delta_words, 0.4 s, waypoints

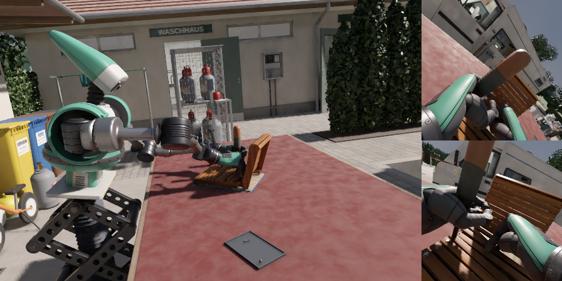R 101 438 1228, 43 86 28, 90 -39 -17, 0, tips 13 73 105, 21 23 111, 4 41 122, -12 43 119, -25 47 108. L 102 365 1253, 26 8 -96, -97 -1 -26, 1, tips 18 -35 106, 19 -60 108, 7 -43 77, -9 -39 66, -21 -39 60. Base. Camera 481, -2 22 97, 100 9 0

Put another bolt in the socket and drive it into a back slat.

R left 1 down 7 away 2 tipaway 0 open 1t504501502i498505504m501495496r499505502l498502501 L right 1 up 2 away 1 tipaway 0 close 1t500500500i500500500m500500497r500499499l500500500 B500500500
